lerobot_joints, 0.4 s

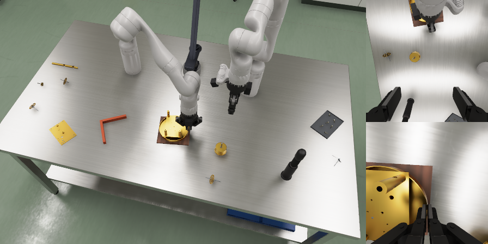R joints 32 52 -34 88 35 51 115, 392 79 45, 0 0 -100, -22 98 0, 2. L joints 4 7 -8 101 1 73 78, 400 260 301, 0 0 -100, -100 0 0, 85. Camera 1139 258 1235, -54 -15 -83, -25 97 -1
{"right_j1.pos": 31.6, "right_j2.pos": 51.9, "right_j3.pos": -34.1, "right_j4.pos": 87.9, "right_j5.pos": 34.7, "right_j6.pos": 50.9, "right_j7.pos": 114.9, "right_grip.pos": 2, "left_j1.pos": 4.4, "left_j2.pos": 6.8, "left_j3.pos": -7.9, "left_j4.pos": 100.8, "left_j5.pos": 1.0, "left_j6.pos": 72.7, "left_j7.pos": 77.5, "left_grip.pos": 100}

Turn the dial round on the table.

{"right_j1.pos": 29.7, "right_j2.pos": 51.5, "right_j3.pos": -37.8, "right_j4.pos": 91.8, "right_j5.pos": 38.1, "right_j6.pos": 50.5, "right_j7.pos": 125.3, "right_grip.pos": 0, "left_j1.pos": 4.4, "left_j2.pos": 6.8, "left_j3.pos": -7.9, "left_j4.pos": 100.7, "left_j5.pos": 1.0, "left_j6.pos": 72.7, "left_j7.pos": 77.5, "left_grip.pos": 100}
